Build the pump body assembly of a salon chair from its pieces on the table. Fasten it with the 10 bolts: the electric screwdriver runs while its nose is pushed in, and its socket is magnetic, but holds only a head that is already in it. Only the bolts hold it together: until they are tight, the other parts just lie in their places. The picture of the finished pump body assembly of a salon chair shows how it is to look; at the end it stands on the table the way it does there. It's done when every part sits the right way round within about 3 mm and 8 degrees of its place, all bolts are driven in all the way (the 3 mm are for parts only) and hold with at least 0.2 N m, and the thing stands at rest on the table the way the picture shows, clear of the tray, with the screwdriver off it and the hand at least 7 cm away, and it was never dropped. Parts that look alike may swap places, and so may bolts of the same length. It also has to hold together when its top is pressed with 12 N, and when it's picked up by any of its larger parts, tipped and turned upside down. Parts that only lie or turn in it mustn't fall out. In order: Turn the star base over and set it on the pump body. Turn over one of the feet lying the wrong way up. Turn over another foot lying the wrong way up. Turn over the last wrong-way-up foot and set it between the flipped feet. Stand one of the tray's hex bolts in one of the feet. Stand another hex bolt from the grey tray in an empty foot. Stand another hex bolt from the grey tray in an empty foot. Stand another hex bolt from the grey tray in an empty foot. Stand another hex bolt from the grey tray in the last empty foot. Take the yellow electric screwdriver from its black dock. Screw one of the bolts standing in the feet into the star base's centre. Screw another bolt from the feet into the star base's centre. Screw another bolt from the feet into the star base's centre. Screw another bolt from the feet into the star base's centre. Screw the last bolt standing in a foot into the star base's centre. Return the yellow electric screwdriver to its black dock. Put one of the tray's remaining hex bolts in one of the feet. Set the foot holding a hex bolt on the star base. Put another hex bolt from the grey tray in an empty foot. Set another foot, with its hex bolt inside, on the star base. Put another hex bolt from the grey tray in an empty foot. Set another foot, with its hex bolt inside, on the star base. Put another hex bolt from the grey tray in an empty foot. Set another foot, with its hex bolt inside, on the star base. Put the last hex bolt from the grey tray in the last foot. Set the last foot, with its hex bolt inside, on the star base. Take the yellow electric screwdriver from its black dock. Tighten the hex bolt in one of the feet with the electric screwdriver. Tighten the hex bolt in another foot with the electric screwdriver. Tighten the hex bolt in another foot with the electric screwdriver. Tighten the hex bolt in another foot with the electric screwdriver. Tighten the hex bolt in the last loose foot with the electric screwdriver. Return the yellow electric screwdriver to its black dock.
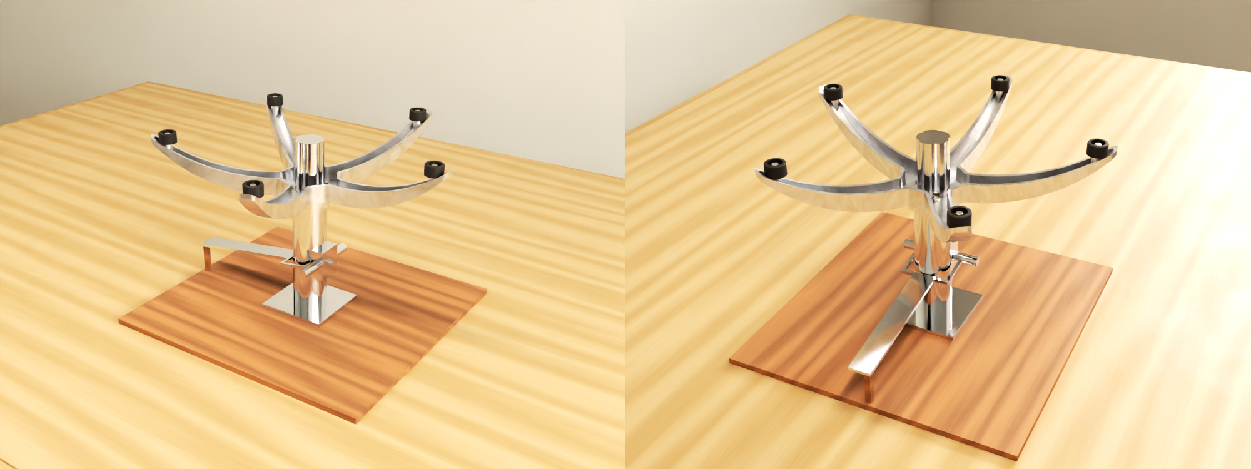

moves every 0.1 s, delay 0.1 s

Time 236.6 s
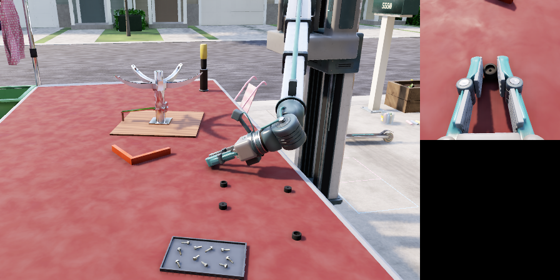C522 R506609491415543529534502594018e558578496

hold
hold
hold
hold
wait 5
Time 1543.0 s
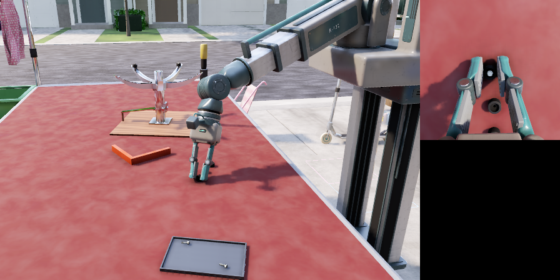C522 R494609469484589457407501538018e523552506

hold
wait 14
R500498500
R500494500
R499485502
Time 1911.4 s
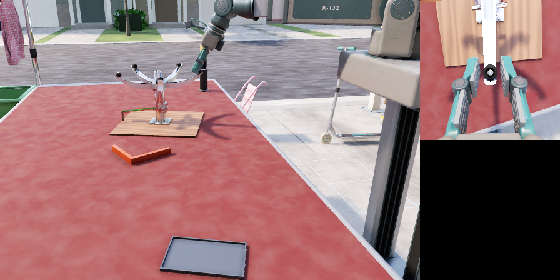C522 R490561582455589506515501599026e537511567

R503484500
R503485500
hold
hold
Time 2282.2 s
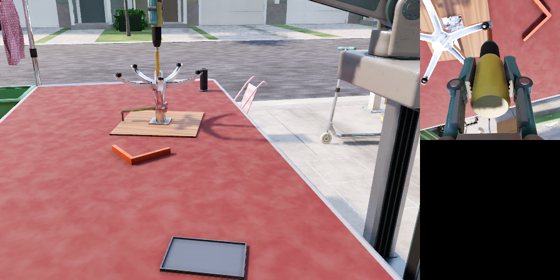C522 R461518549500600500481500402034e484470545

hold
R500502500
hold
hold
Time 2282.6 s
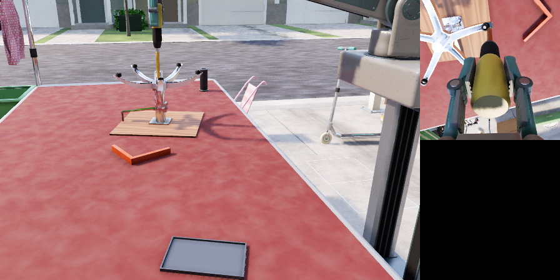C522 R461519549500600500481500402034e484470545

R500499500
hold
hold
hold
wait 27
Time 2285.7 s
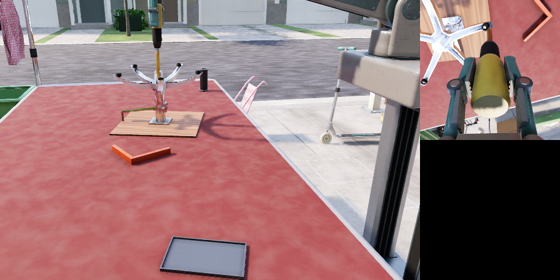C522 R461519549500600500481500402034e484470545

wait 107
R500500500
hold
hold
R499501499
hold
hold
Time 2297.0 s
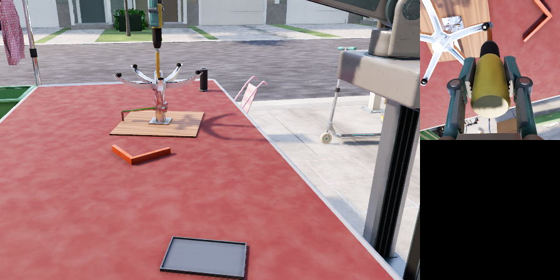C522 R461519549500600500481500402034e484470545

R500499500
hold
hold
hold
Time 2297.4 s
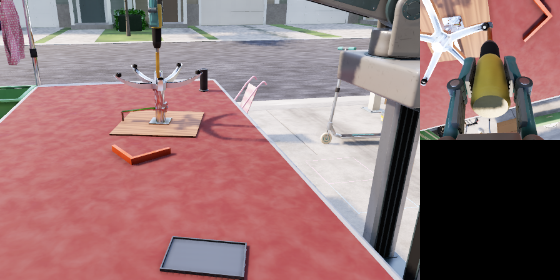C522 R461519549500600500481500402034e484470545

hold
hold
hold
hold
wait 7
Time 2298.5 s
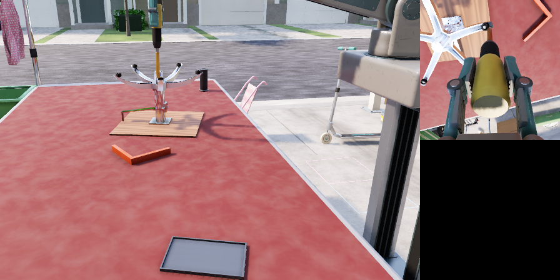C522 R461519549500600500481500402034e484470545

hold
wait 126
R500500500
hold
R500501499
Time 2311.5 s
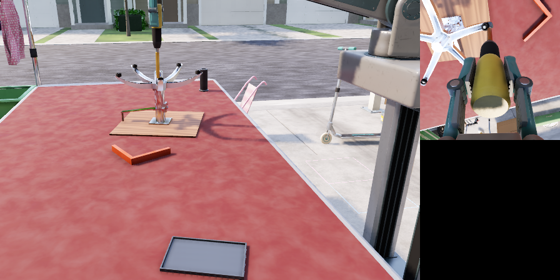C522 R461519549500600500481500402034e484470545

hold
R500500499
R499499499
hold
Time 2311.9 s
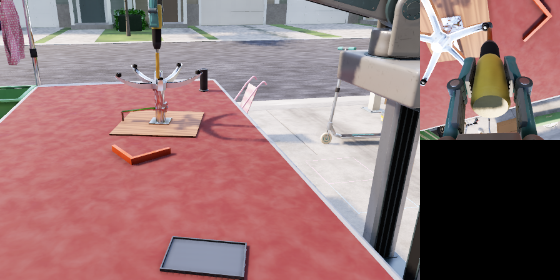C522 R461520548500600500481500402034e484471545

R499499499
R500500500
R500500500
hold
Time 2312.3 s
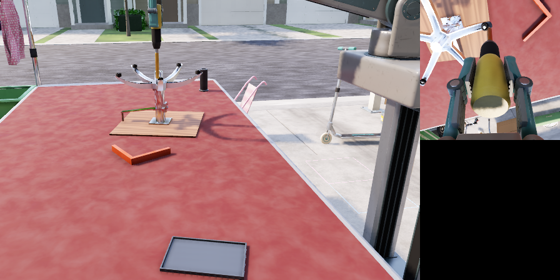C522 R460520548500600500481500402034e484471545

hold
hold
hold
hold
hold
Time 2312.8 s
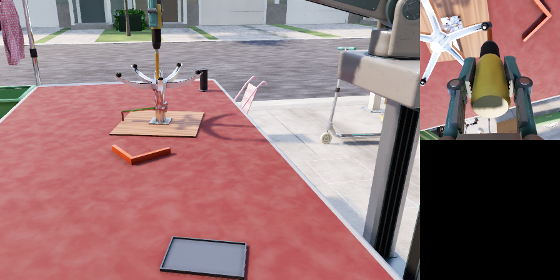C522 R460520548500600500481500402034e484471545

hold
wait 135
R500499500
R500498500
R500496500
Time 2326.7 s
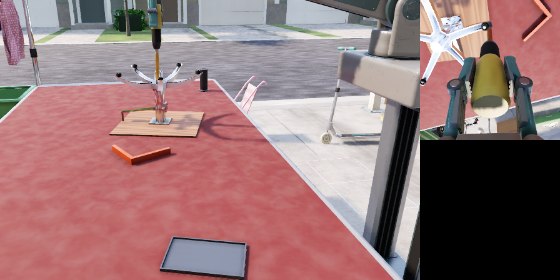C522 R460520548500600500481500402034e484471545

R500495500
R501494500
R501495500
hold
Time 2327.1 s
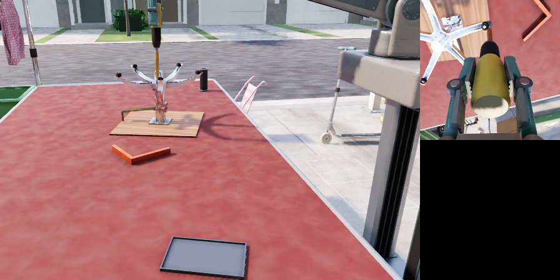C522 R460519548500600500481500402034e484470545

hold
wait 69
R501499502
R503499504
R504499505
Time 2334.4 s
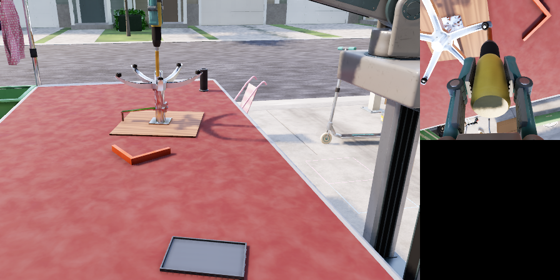C522 R461518548500600500481500402034e484469545

R505498506
R504498505
R504498504
R502499503
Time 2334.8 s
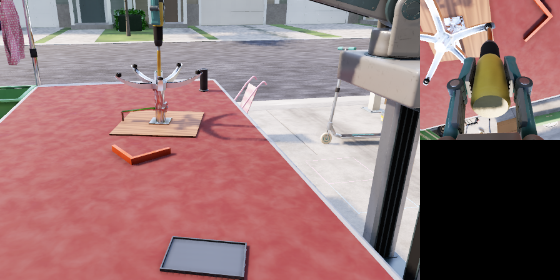C522 R462518550500600500481500402034e485469546

hold
hold
hold
hold
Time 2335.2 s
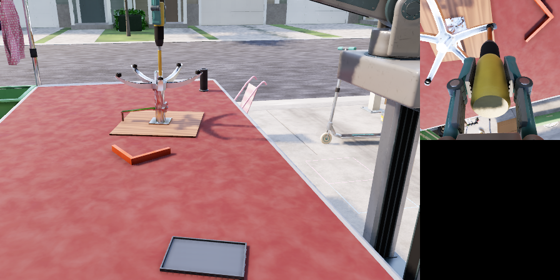C522 R462518551500600500481500402034e486469547

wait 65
R501500500
R501502500
R501503500
R500503500
R500502501499509500500
R499501499500524500500
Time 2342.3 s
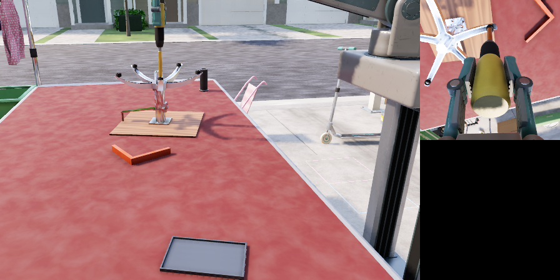C522 R462519551500600500481500402034e486470547

R499501499499539500500
R498501497500547500500
R497500499499551500500
R496500498500552500500
